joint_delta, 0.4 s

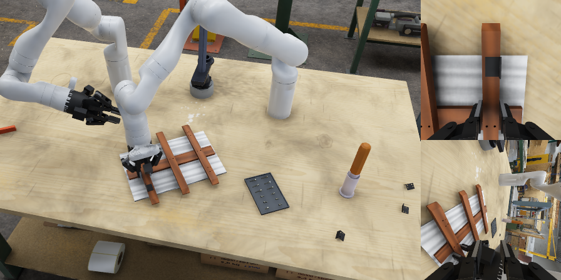R joints 4 47 35 110 -62 101 -99, 411 -193 187, -20 89 -41, -13 39 91, 30. L joints 42 54 -1 71 1 55 -78, 500 -76 42, 0 0 -100, 57 -82 0, 24. Camera 1254 307 1014, -69 -15 -71, -21 98 0

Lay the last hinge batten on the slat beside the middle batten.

L501500500504500495499513
